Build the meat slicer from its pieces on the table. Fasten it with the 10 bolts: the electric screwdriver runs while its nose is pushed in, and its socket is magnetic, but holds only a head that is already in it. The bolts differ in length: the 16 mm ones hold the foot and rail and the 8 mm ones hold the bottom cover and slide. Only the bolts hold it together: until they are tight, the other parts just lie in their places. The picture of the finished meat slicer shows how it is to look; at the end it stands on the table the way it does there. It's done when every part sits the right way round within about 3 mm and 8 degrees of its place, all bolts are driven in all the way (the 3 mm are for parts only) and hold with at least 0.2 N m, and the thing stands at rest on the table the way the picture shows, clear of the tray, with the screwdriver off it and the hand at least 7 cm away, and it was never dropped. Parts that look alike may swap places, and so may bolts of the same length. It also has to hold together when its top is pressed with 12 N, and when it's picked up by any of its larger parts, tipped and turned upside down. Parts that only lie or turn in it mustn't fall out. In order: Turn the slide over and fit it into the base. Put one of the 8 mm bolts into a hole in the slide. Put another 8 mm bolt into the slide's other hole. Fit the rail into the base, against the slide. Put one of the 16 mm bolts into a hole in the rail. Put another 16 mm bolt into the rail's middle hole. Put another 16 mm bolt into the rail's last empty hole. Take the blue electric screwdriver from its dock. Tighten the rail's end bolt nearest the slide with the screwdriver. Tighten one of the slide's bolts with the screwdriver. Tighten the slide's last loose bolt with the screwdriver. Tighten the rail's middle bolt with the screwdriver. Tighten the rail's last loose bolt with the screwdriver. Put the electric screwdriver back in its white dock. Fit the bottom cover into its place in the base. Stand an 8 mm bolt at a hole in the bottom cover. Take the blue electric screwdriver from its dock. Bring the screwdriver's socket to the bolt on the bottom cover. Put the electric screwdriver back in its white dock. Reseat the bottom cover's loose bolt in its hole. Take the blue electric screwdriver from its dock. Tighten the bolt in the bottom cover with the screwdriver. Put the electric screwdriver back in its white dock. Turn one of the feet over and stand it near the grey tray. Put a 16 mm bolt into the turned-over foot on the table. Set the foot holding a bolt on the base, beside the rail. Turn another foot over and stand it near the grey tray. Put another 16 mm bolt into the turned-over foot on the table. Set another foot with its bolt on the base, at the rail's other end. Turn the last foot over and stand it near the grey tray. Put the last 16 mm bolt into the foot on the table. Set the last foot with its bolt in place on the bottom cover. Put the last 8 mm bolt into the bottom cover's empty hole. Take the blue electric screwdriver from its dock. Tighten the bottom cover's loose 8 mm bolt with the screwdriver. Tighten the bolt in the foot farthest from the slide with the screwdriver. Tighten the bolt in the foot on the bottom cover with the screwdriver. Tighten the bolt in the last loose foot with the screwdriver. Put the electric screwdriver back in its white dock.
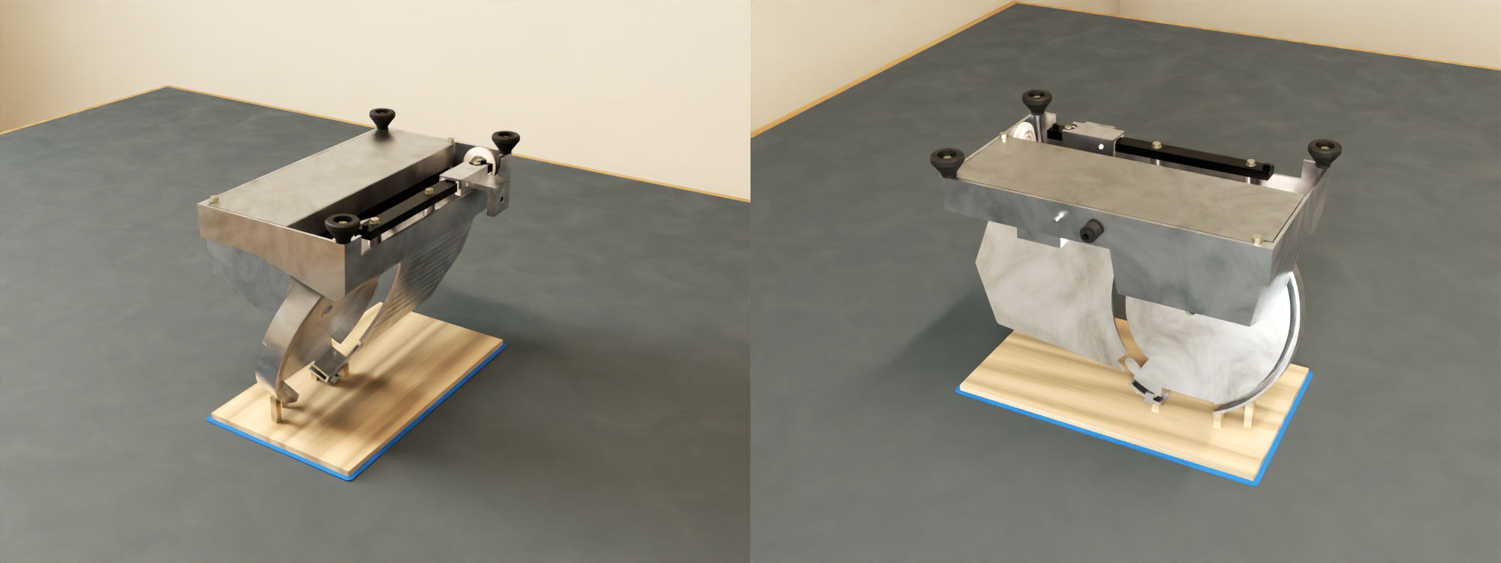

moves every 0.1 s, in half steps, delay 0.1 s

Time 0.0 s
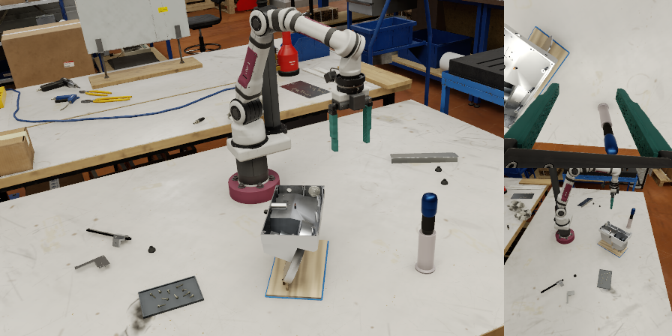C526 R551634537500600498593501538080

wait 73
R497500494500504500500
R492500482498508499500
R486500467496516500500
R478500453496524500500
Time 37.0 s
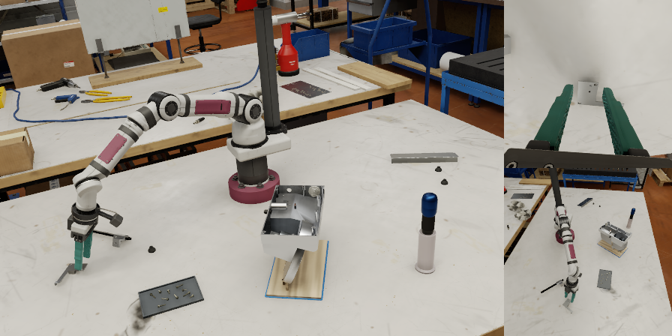C526 R365696525468595505486501401041

R495520502
R496516500
R496514500
hold
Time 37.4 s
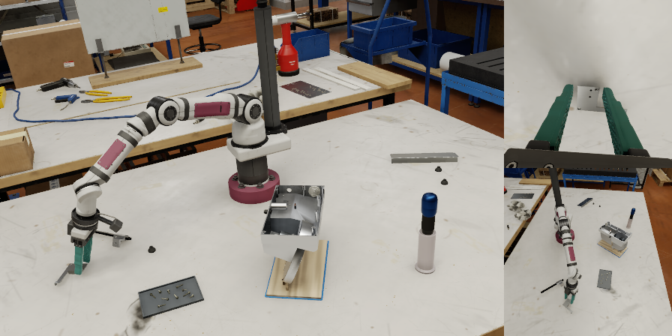C526 R364700525468595505486501401041

R500504500
R500502500
hold
R500500500500500500460
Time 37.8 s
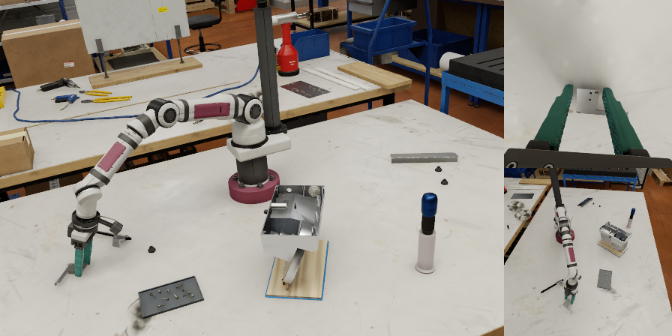C526 R363702525468595505486501401041

hold
hold
hold
hold
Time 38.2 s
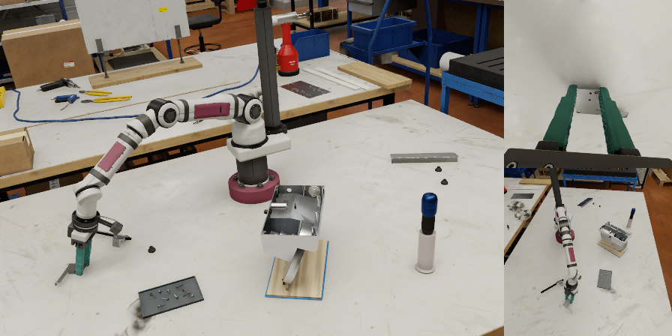C526 R364702525468595505486501401030

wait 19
R500498500
R500494500
R500488500
R499478502
R503468504504496500500
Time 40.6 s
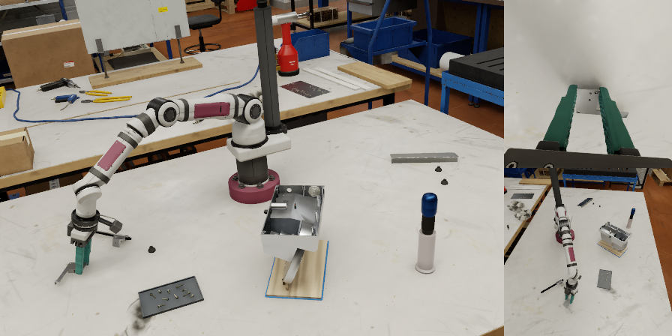C526 R364700525468595505487501401030

R509460509510490499500
R513456514513484498500
R516460520517478498500
R520464525522474498500
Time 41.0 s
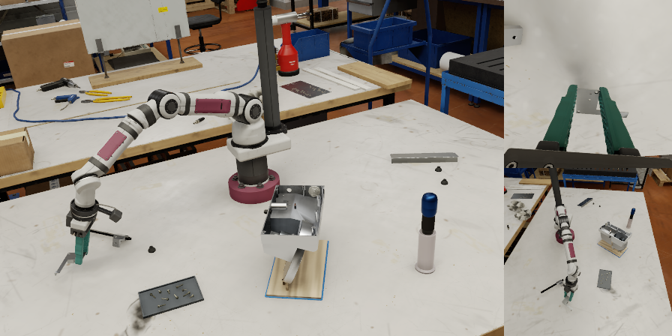C526 R365692527468594508494506400030

R522466526524472497500
R523468529525472496500
R522470530526472494500
R522470530526472494500
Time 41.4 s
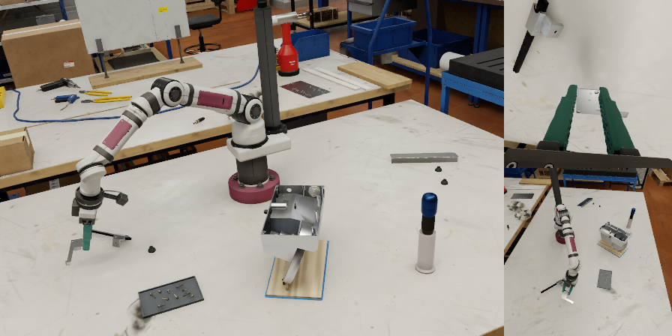C526 R369684532467593516514522403030

R524470531526472494500
R523472533526472494500
R525474534526474494500
R525476534527474492500
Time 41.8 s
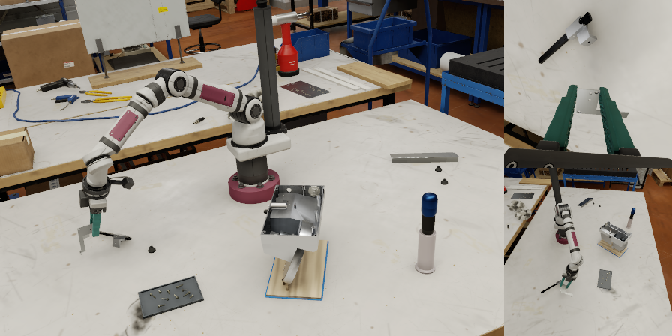C526 R375677540465590527537540416030

R524478536528474490500
R524482539528474490500
R524482539528476490500
R524486539527476488500
